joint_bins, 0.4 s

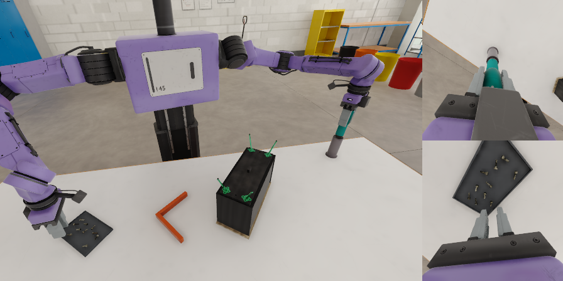R joints 98 91 50 117 -91 -77 143, 358 -443 806, 0 -12 -99, 100 2 0, 22. L joints 135 111 52 93 -65 -117 45, 344 633 939, 0 0 -100, 33 -95 0, 37. Torso joints 778. Base. Camera 824 -102 1334, -79 25 -56, 33 94 -4

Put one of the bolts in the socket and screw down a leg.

129 133 129 144 126 118 142 60 128 128 128 128 128 128 128 1 128 128 128 128
